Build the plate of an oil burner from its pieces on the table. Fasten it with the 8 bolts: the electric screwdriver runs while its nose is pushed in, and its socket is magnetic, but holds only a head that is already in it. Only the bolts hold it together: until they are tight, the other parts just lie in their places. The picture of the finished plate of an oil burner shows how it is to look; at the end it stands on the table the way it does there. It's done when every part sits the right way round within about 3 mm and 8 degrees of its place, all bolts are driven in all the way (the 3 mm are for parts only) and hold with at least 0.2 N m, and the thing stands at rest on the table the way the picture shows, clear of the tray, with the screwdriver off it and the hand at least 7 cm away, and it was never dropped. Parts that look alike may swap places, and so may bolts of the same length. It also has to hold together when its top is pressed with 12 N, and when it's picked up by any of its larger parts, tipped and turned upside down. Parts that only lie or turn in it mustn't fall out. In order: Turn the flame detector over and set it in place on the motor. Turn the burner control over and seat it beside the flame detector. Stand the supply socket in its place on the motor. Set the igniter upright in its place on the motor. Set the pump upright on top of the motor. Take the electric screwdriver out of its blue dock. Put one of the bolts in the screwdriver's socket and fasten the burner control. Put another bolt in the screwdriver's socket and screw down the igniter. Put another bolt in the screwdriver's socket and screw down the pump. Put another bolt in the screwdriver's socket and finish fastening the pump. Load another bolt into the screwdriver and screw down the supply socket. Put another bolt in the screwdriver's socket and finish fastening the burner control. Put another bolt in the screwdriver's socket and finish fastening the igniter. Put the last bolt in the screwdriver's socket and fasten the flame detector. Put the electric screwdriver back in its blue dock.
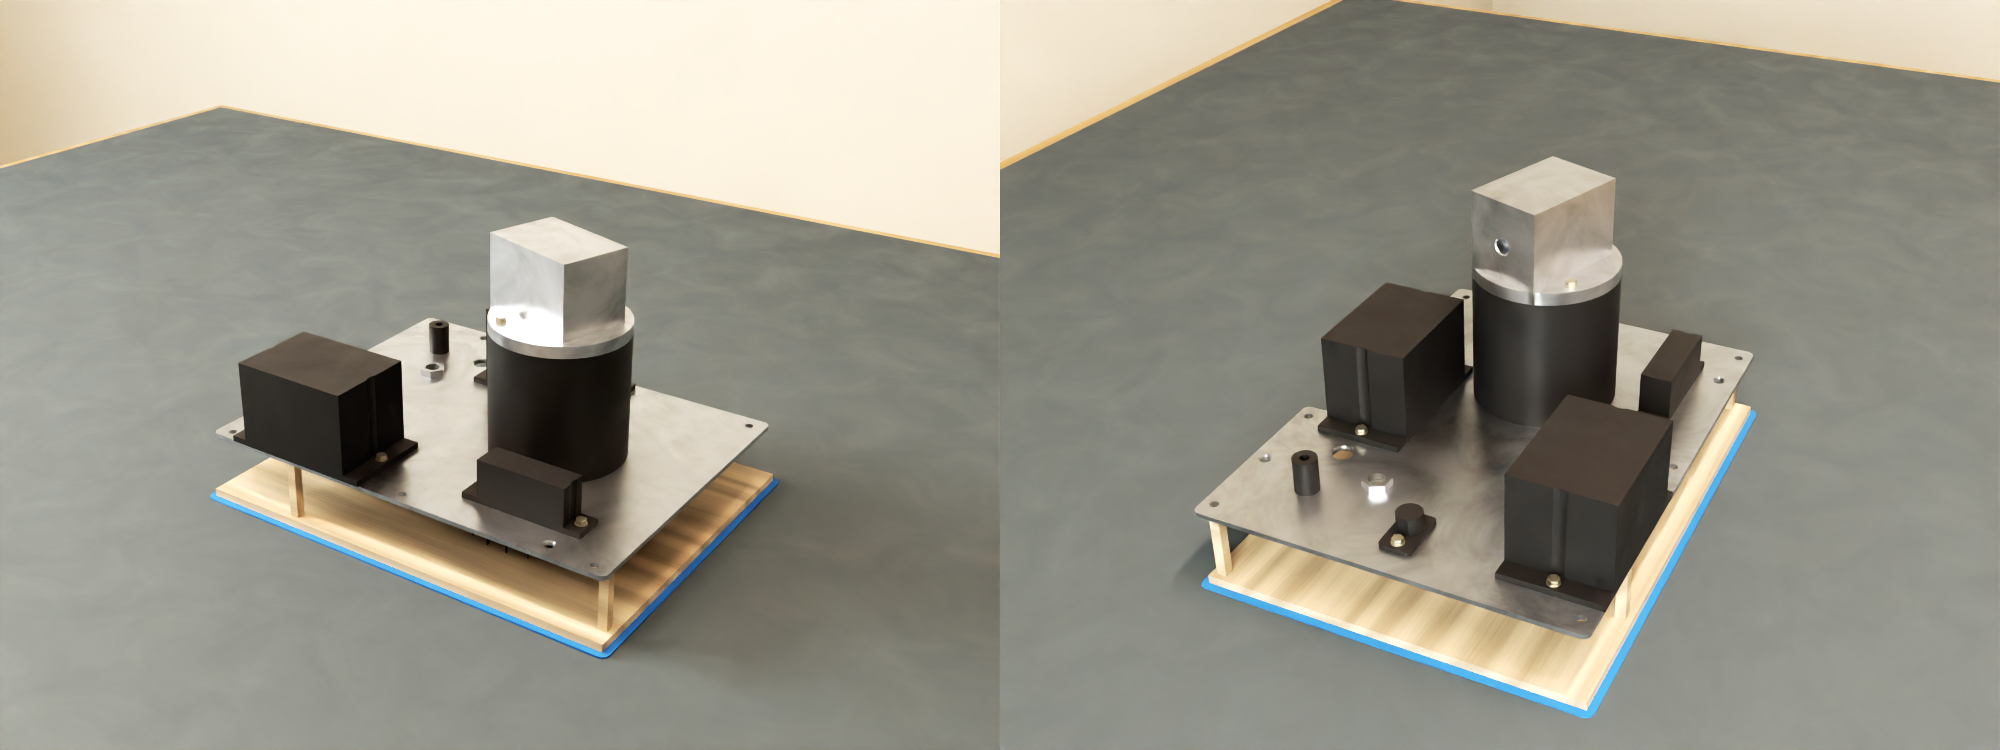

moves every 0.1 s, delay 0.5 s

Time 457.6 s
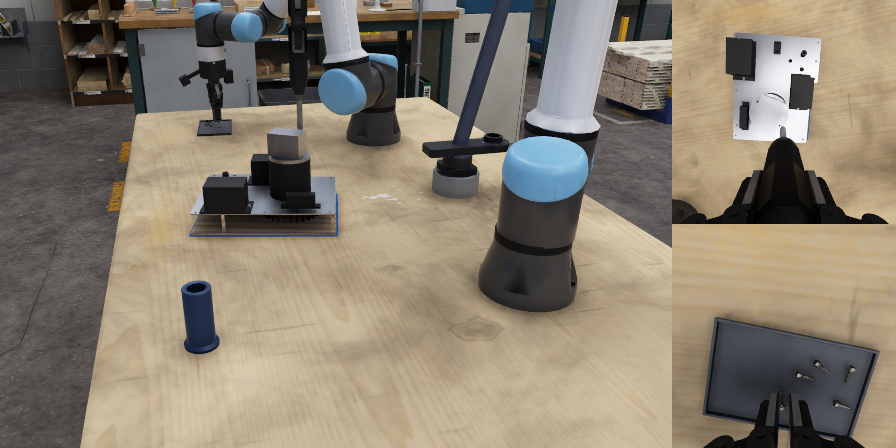C525 R413621695501600500465500594008 L482548547499600501493499600034

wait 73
R500501500 L500500500
R500504500 L501502499
R501507500500499500500 L502505498
R501510499 L502508497
R501511499 L502509497
R501508499 L501506497
R500504500 L501504498
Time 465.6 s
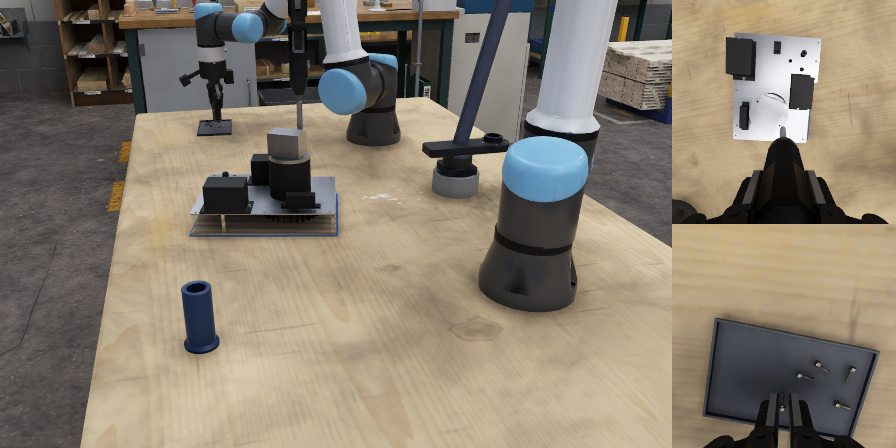C525 R413622695500600500465500594008 L482548547499600501493499600034

hold
R500501500 L500499500
hold
hold
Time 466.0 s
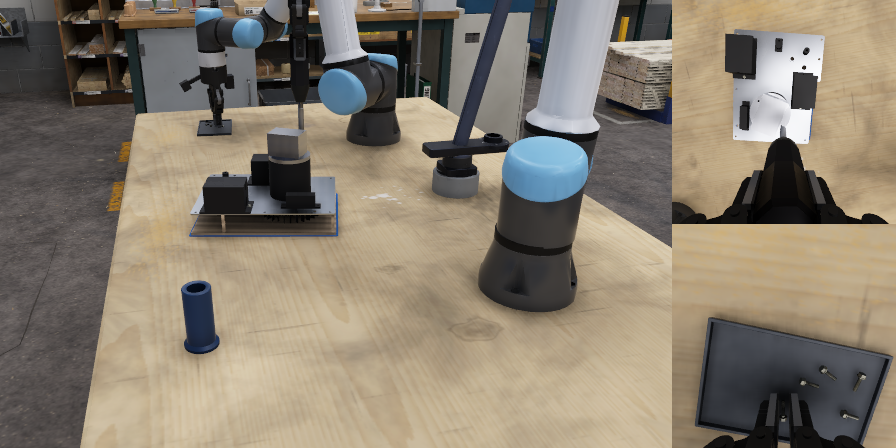C525 R413626695501600500465500593008 L483552546499600501493499600034

hold
hold
R500501500
hold
hold
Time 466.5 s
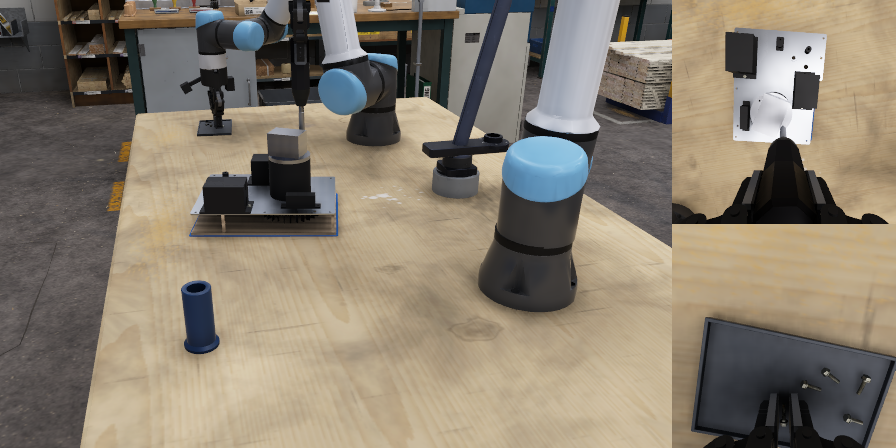C525 R413626695500600500465500593008 L483553545499600501493499600034

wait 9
R500501500500500500495
R500502500 L500501500
L500502500
L500501500
L500500500
hold
hold
hold
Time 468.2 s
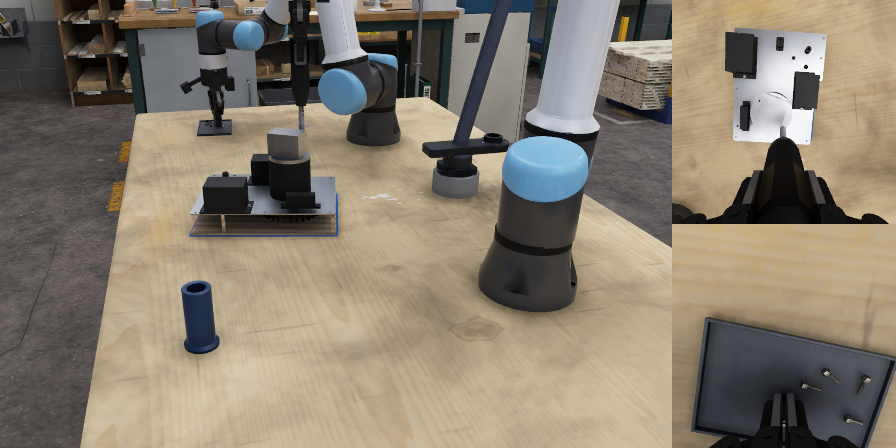C525 R413626695500600500465500593002 L483553545499600501493499600034

hold
hold
hold
hold
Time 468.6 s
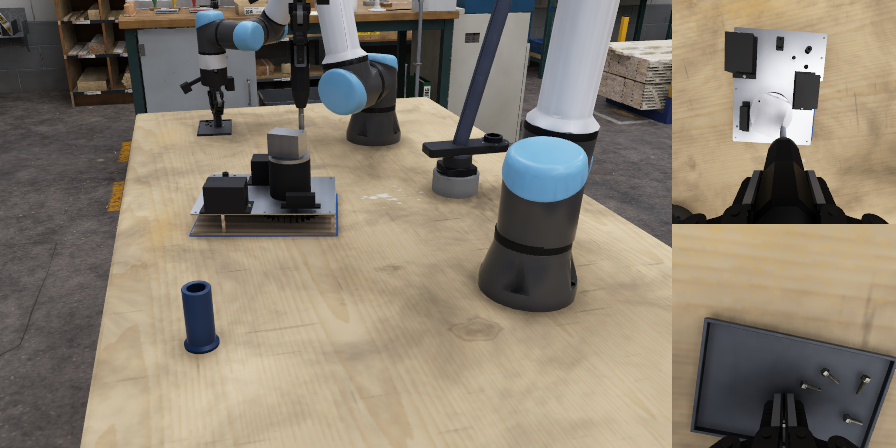C525 R413626695500600500465500594001 L483554545499600501493499600034

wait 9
L500500500
L500502500
L500504500
L500505500
L500504500
L500505500
hold
hold
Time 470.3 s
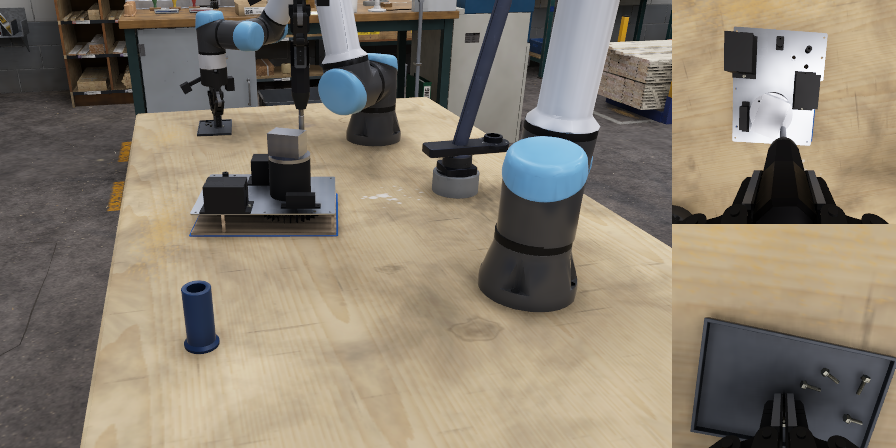C525 R413626695500600500465500594001 L483555545499600501493499600034

L500503500
L500504500
L500505500
hold
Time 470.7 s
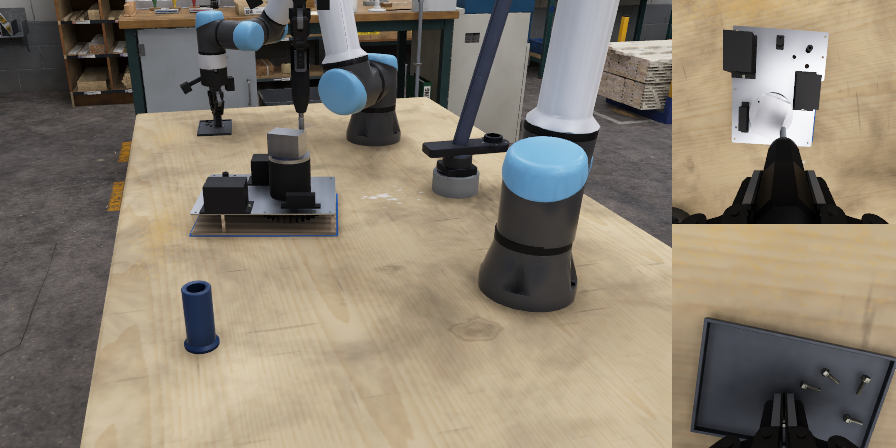C525 R413626695500600500465500594001 L483556545499600501493499600034

hold
hold
L500504500
hold
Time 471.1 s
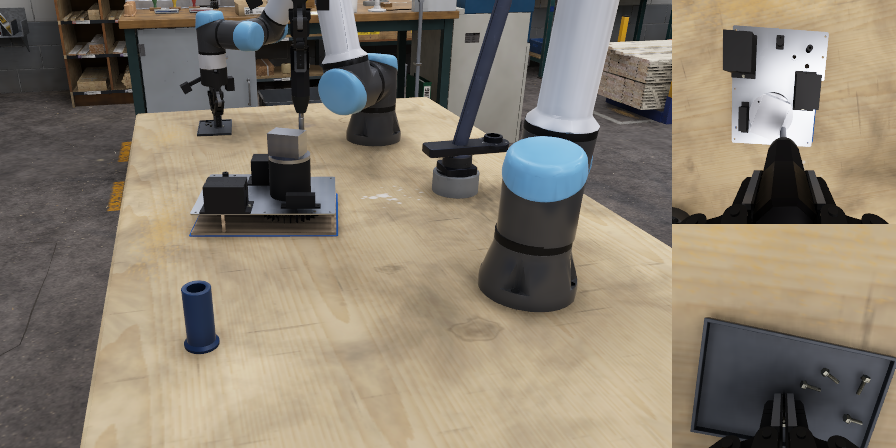C525 R413626695500600500465500593001 L483556545499600501493499600034

L500505500
hold
hold
hold
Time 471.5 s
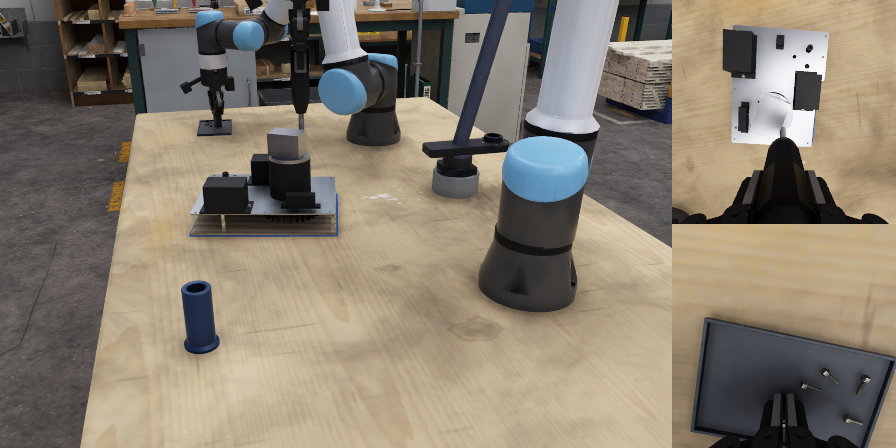C525 R413626695500600500465500593001 L483556545499600501493499600034

hold
hold
hold
L501505500
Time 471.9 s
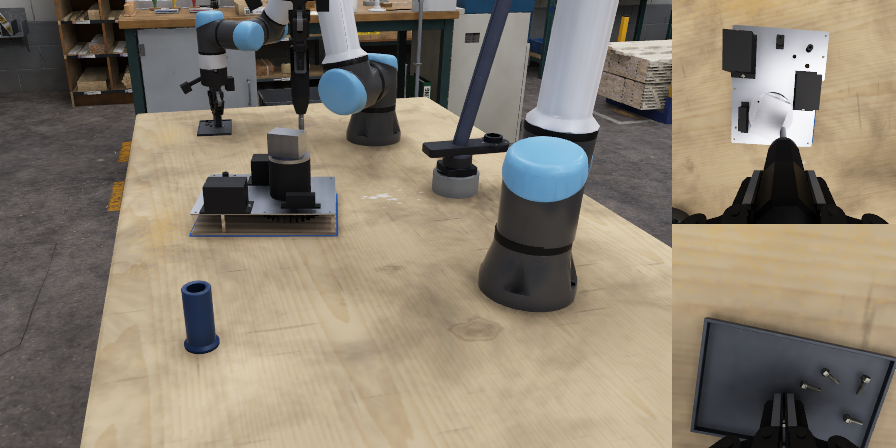C525 R413626695500600500465500593001 L483557545499600501493499600034

hold
hold
hold
hold
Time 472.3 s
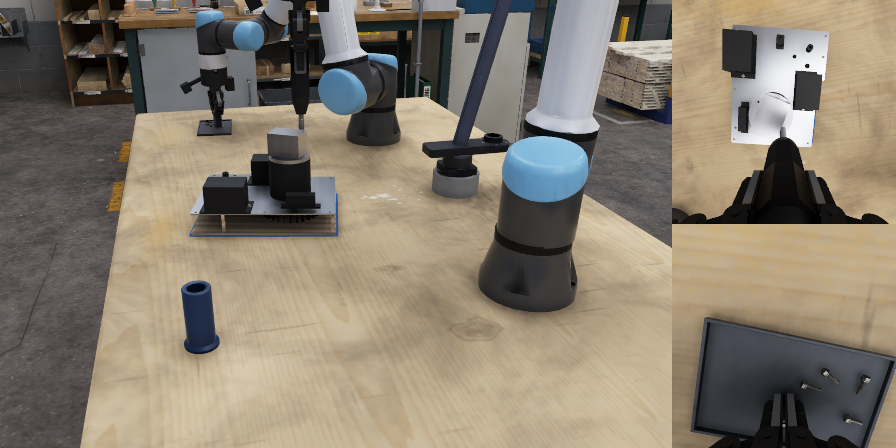C525 R413626695500600500465500593001 L483557545499600501493499600034

L500505500
hold
hold
hold
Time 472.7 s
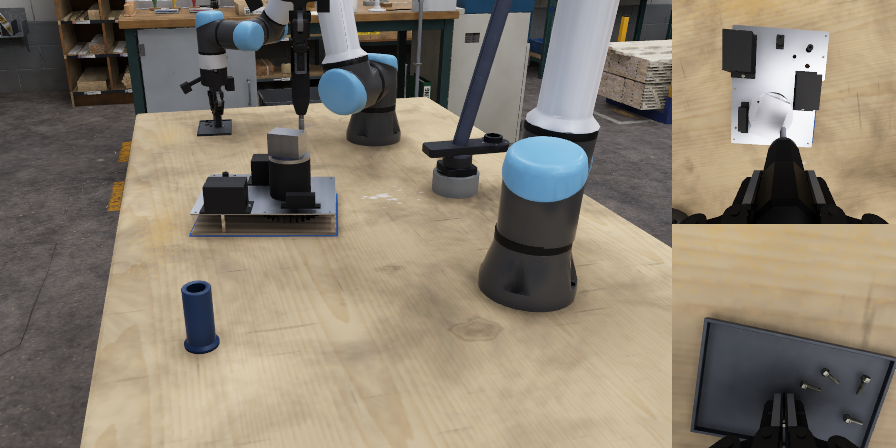C525 R413626695500600500465500593001 L483557545499600501493499600034

hold
L500505500
hold
hold
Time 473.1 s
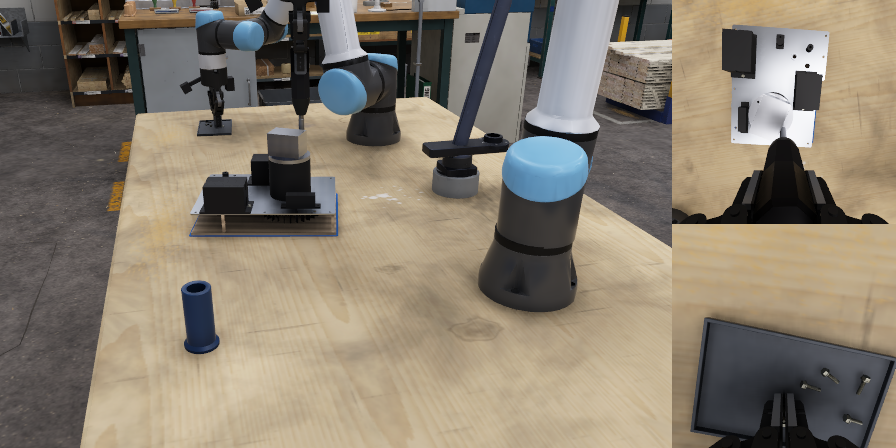C525 R413626695500600500465500593001 L483557545499600501493499600034

hold
hold
L500505500
hold
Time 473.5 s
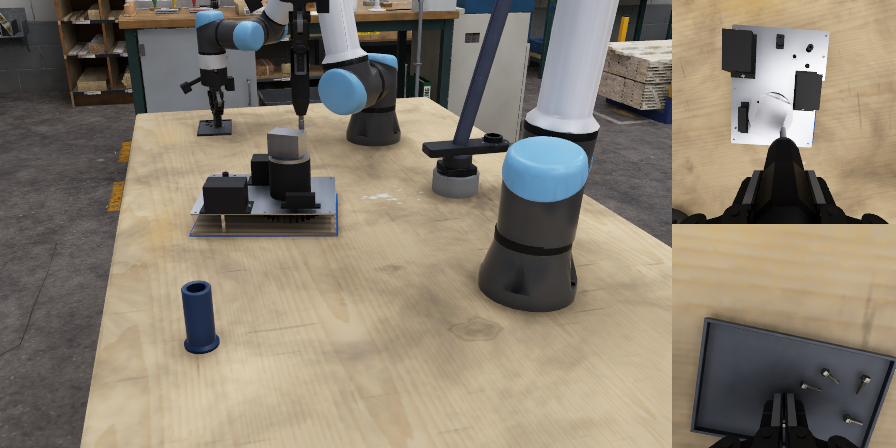C525 R413626695500600500465500593001 L483557545499600501493499600034

hold
hold
L501505500
hold
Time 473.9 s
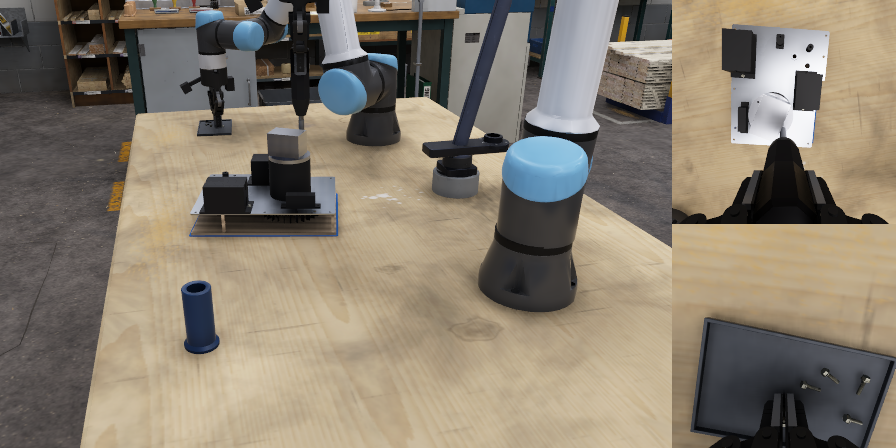C525 R413626695500600500465500593001 L483557545499600501493499600034

hold
hold
hold
hold
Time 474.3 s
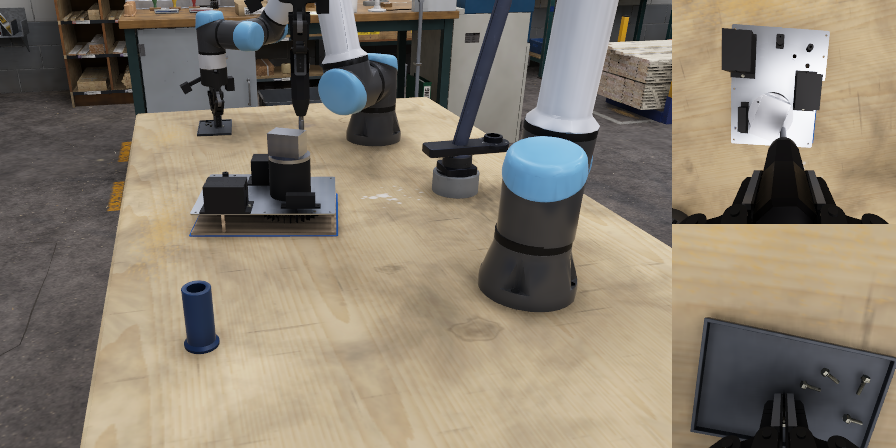C525 R413626695500600500465500593001 L483558545499600501493499600034

hold
hold
hold
hold
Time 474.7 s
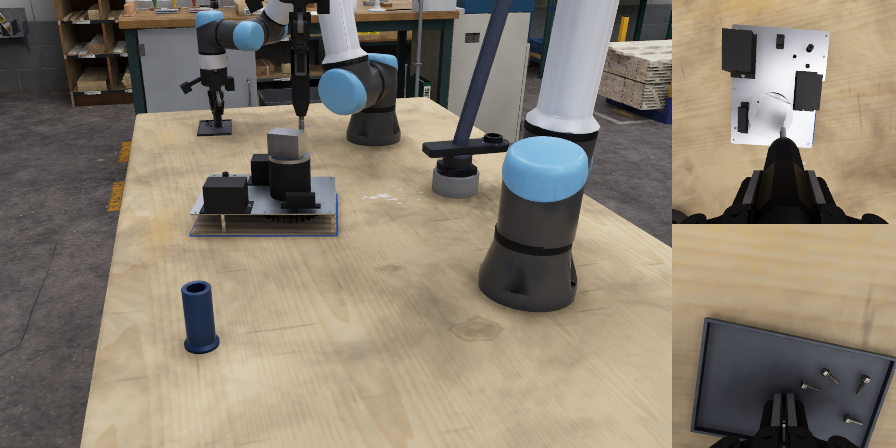C525 R413626695500600500465500593001 L483558546499600501493499600034

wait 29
R500499500 L500503500
R500496499 L500501500
R501491494498500499500 L501496501
R503489488496501497500 L501492503
R507489478493503493500 L498490508501499500500
R511491469489505490500 L493488514501496500500
R512494461487507488500 L486493521500493500500
R513497455486508485500 L480498527500491500500
R514497454486508483500 L476502531500489500500
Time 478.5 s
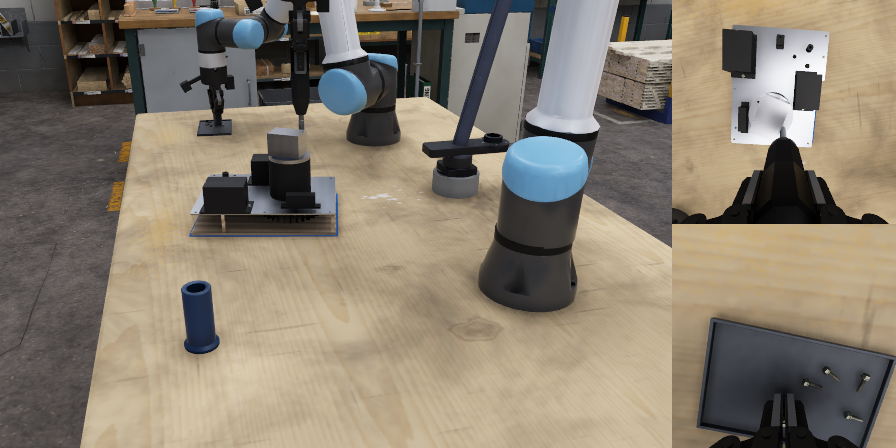C525 R414624693501600499465502594001 L483556546499600501493499600034

R516495455487508482500 L473503535501488500500
R516495454488508481500 L471505536501487500500
R515497452489509480500 L469505536501487501500
R515498453491509479500 L469505536500487501500
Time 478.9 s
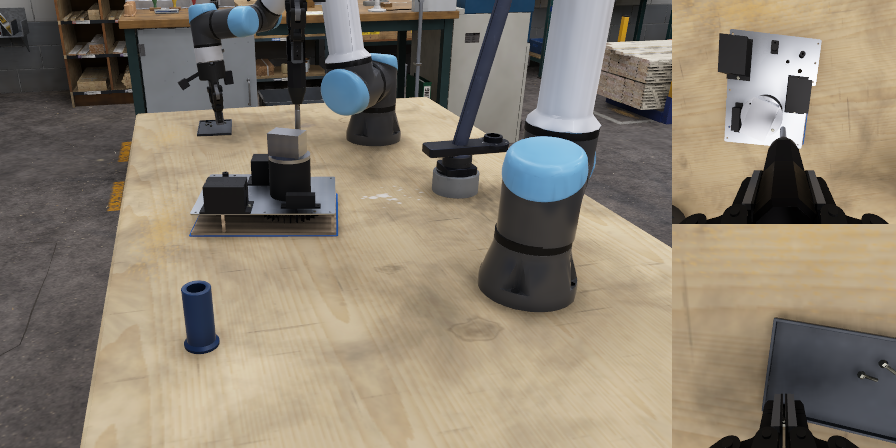C525 R418620679515597483475520595001 L479553553499600501485499599034

R516499454492509478500 L469505536500487501500
R515498455494509478500 L470507534501488501500
R514497456495509477500 L470508531501489501500
R514496455497508476500 L474512526501490501500
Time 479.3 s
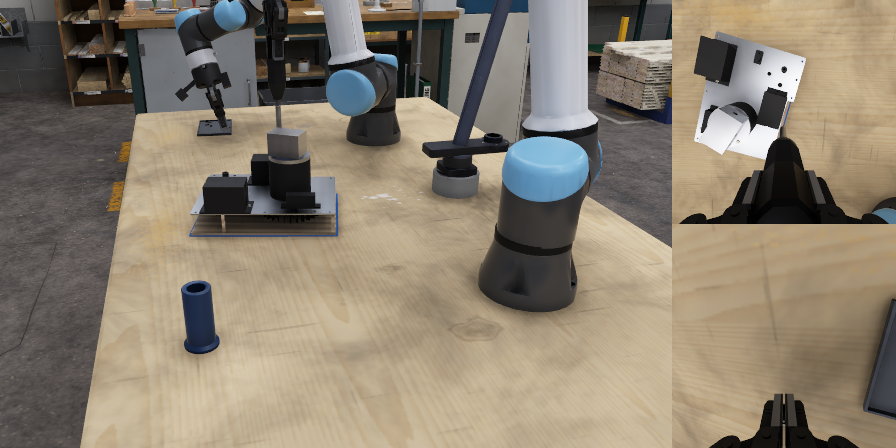C525 R425618658537586464494540591001 L467555568499600501467499594034

R513496455498508476500 L482513519501493501500
R513496454500508475500 L489514511501496501500
R513496454501508474500 L494515505500498500500
R513497455502507474500 L498511501
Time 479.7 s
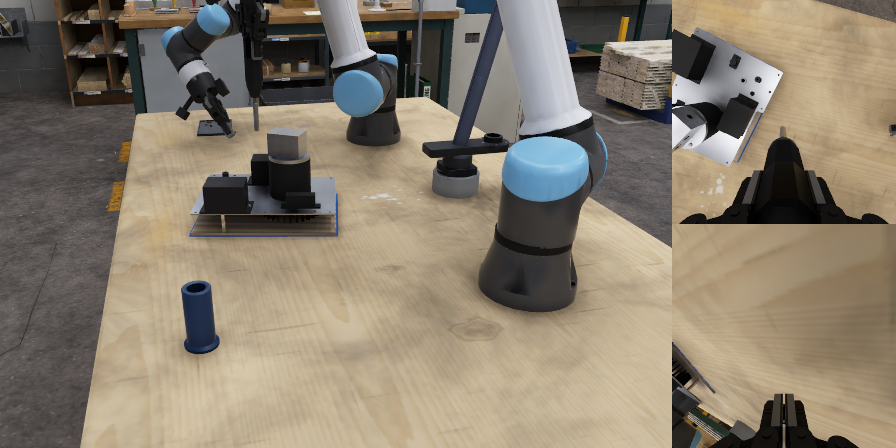C525 R432617638556567451520546587001 L453558584498600501449498586034

R514498456504506474500 L500507500
R513498460504506477500
R510499466504505480500 L500500499
R507499476503504485500
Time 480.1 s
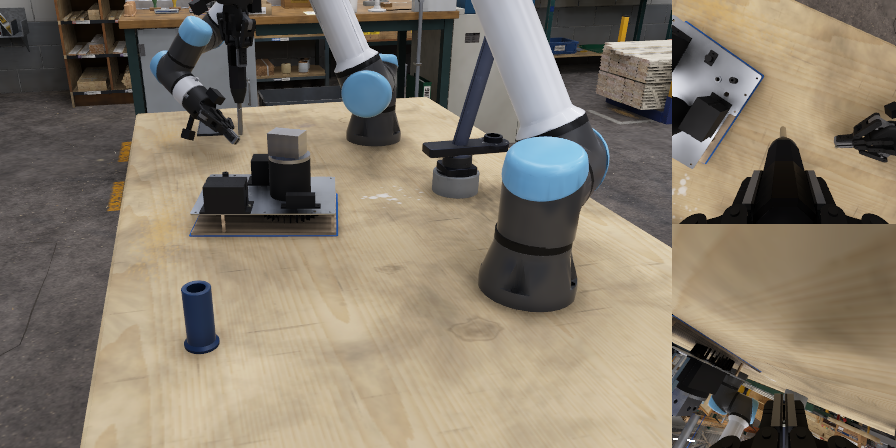C525 R437616621569548445542536583001 L446563591497600501442497581034

R504499485502502491500 L500499500
R502500492501501495500
hold
hold
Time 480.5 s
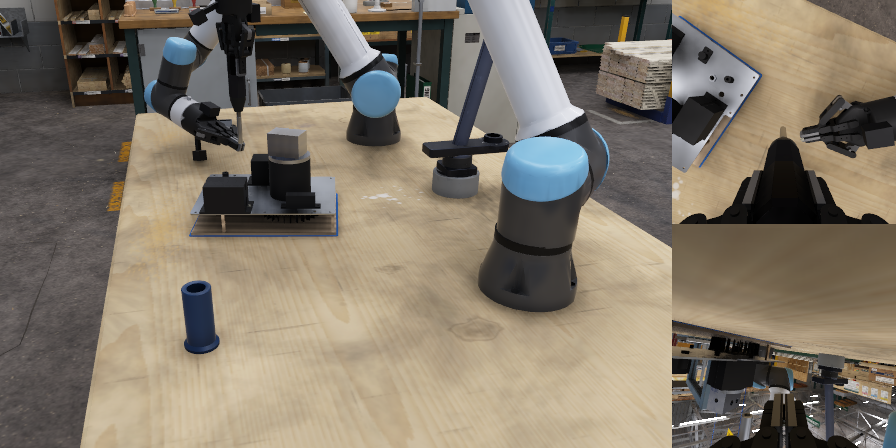C525 R443614600577522440559509580001 L446567591498600501441498581034

hold
hold
hold
hold
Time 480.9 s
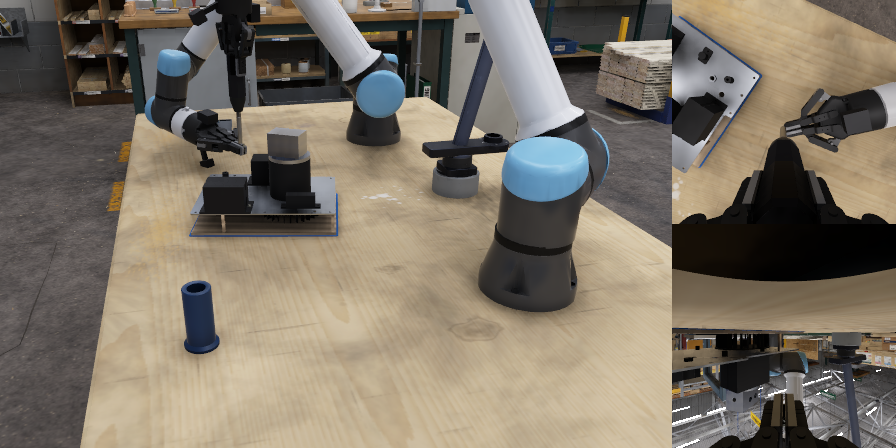C525 R445614595578515439562499579001 L446567591498600501441498581034

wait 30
L501499501
L503499503
L504500504
L503501503
R500499500 L502501502
hold
hold
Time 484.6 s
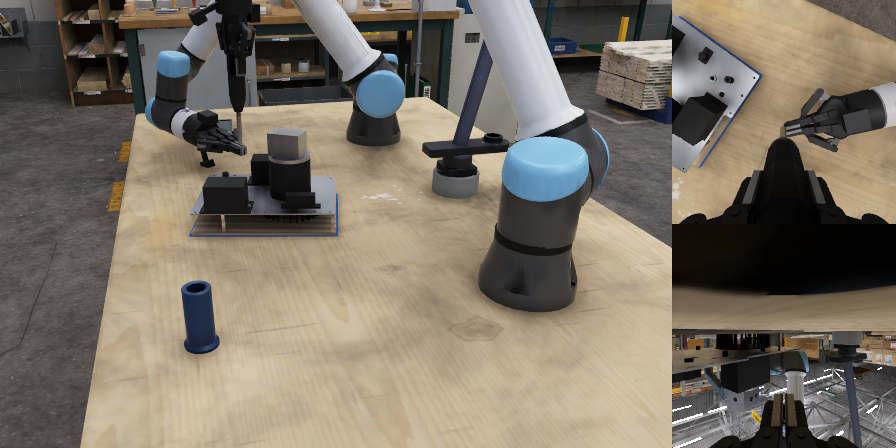C525 R445614595578514439562499579001 L446567591498600501441498581034

hold
hold
hold
hold
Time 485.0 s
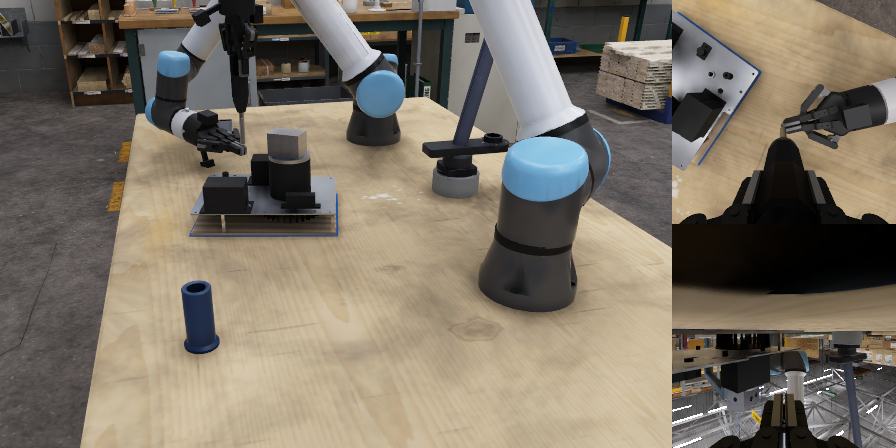C525 R445614595578514439562499579001 L448568593498600501441498581034

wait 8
L500500500
L500501500
L500501500
hold
hold
L500500500
hold
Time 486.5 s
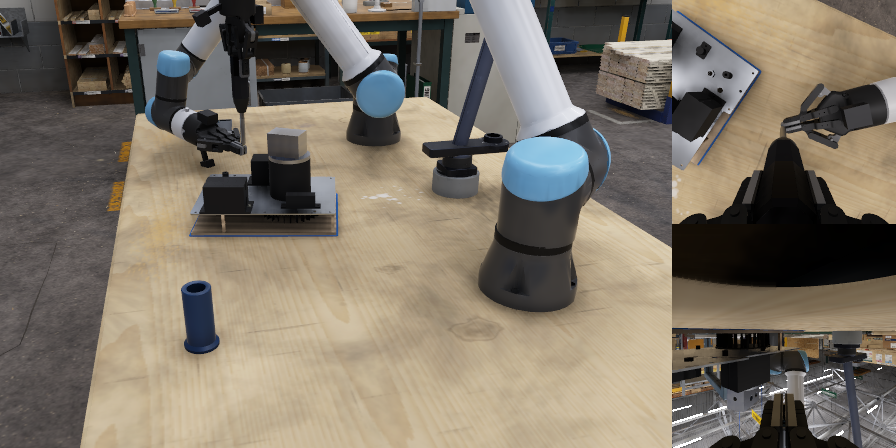C525 R445614595578514439562499579001 L447568593498600501441498581034

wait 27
L500500500500504500500
L500500500500511500500
L500500500500516500500
L500500500500517500500
L500500500500517500500
L500500500500517500500
L500498500500517500500
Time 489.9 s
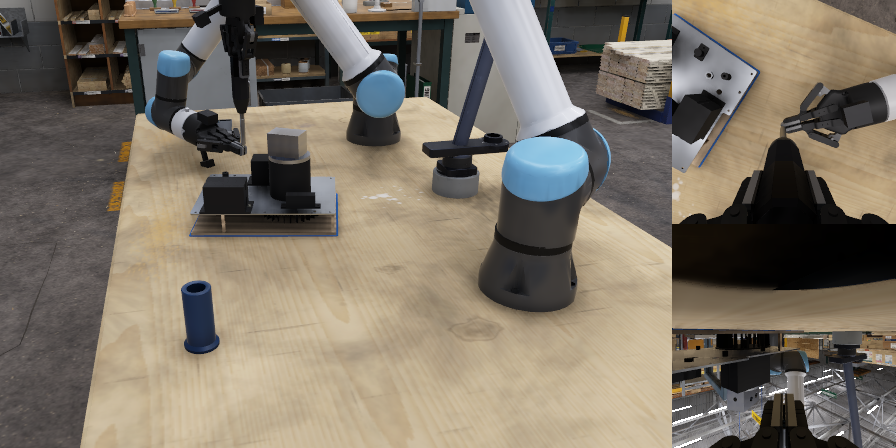C525 R445614595578514439562499579001 L448569593498600501448498585034

L500498500500517500500
L500499500500517500500
L500499500500518500500
L500499500500517500500
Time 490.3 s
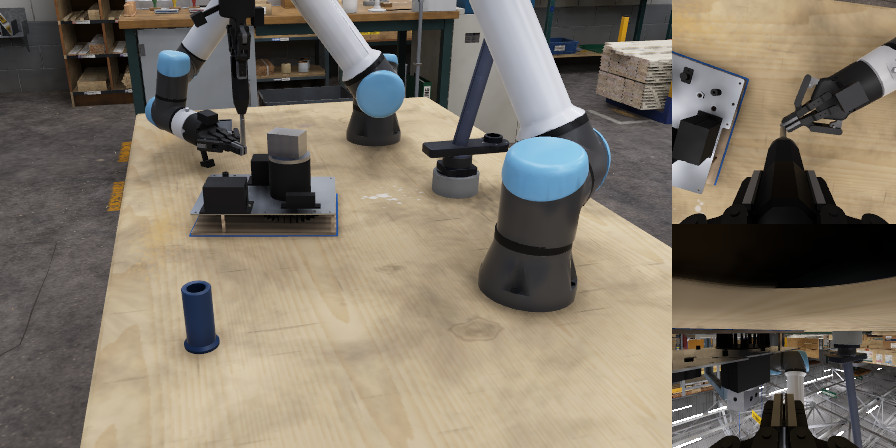C525 R445614595578514439562499579001 L448569593498600502472498596034

L500499500500517500500
L500499500500517500500
L500499500500517500500
L500499500500517500500
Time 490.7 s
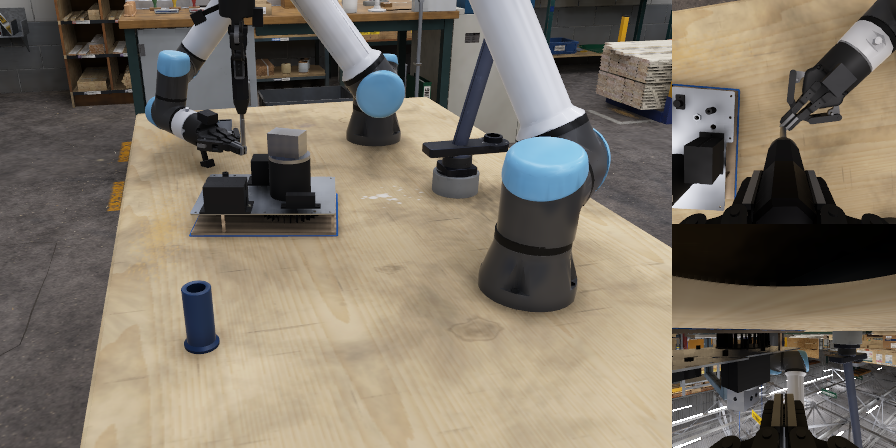C525 R445614595578514439562499579001 L448569593498600502495498600034

L500499500500517500500
L500499500500517500500
L500499500500517500500
L500499500500517500500
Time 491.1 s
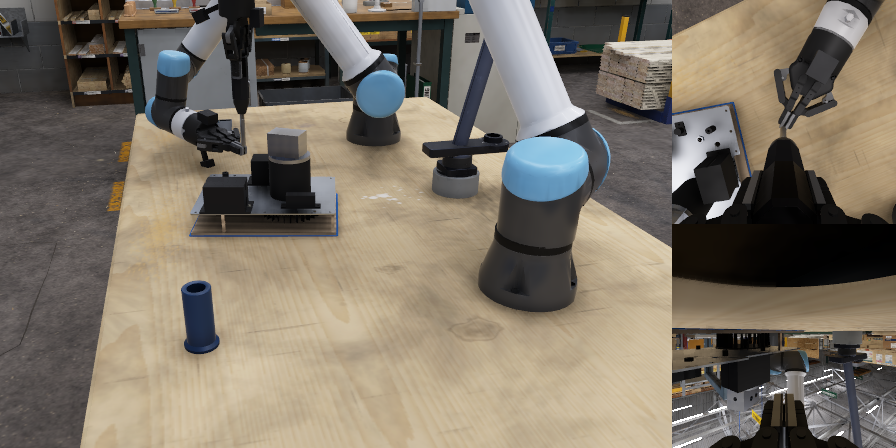C525 R445614595578514439562499579001 L448569593498600502524499597034

L500499500500517500500
hold
L500499500500495500500
L500500500500485500500
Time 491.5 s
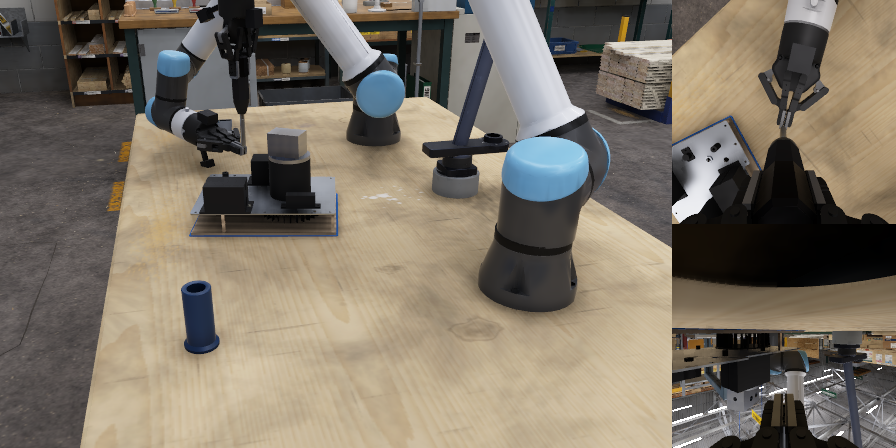C525 R445614595578514439562499579001 L448569593499600502549499587034

L500500500500481500500
L500499500500481500500
L500499500500482500500
L500499500500486500500
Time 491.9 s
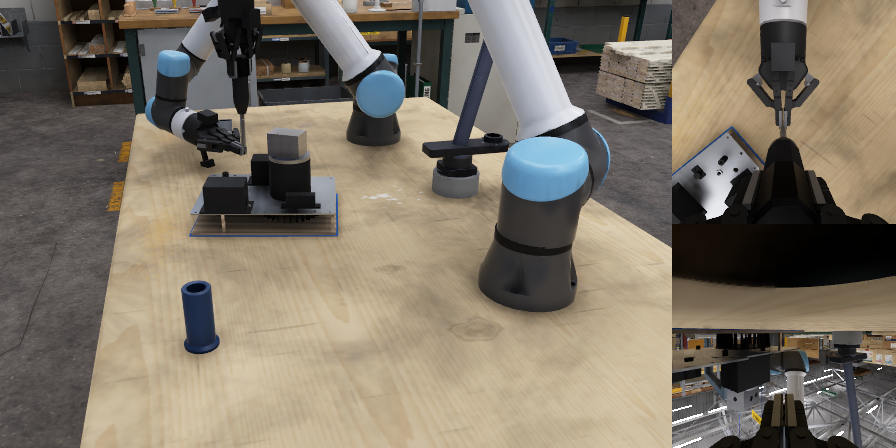C525 R445614595578514439562499579001 L448569593499600502558499581034

L500499500500493500500
hold
hold
hold
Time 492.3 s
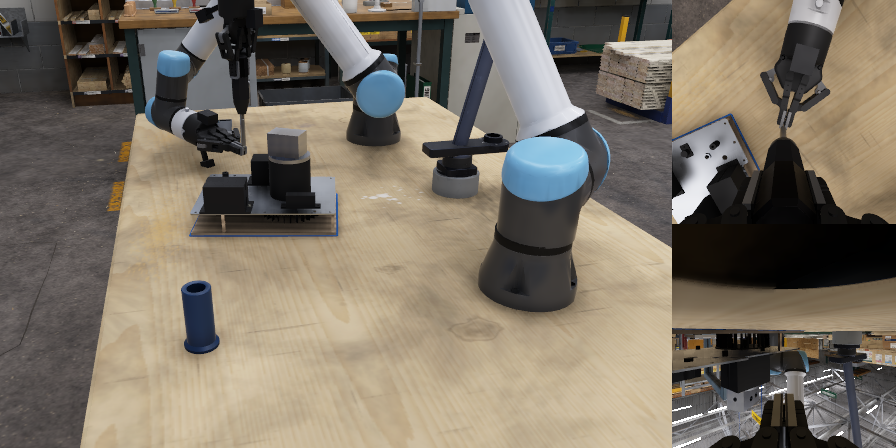C525 R445614595578514439562499579001 L448569593499600502537499593034

hold
hold
hold
hold
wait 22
